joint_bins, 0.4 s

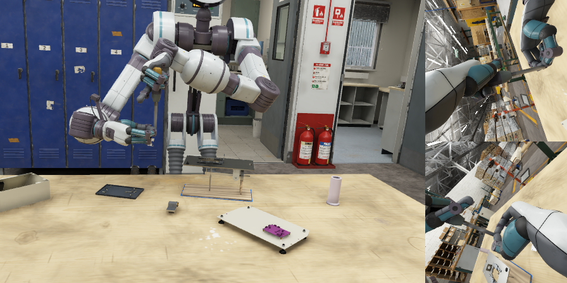R joints 38 30 -3 82 109 -66 21, 739 -245 254, -16 99 -1, 98 16 -14, 0, tips 24 50 133, 28 65 135, 9 55 86. L joints 80 2 -67 95 -6 -83 -7, 790 -209 398, 77 49 -41, -55 83 -5, 0, tips 85 -118 98, 31 -41 87, 8 -44 69. Torso joints 518. Base. Camera 1966 -312 532, -95 20 -24, 19 98 6

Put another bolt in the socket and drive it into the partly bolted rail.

128 129 128 130 128 128 131 0 128 128 128 128 128 128 128 128 128 128 128 128 128 128 128 128 0 128 128 128 128 128 128 128 128 128 128 128 128 128
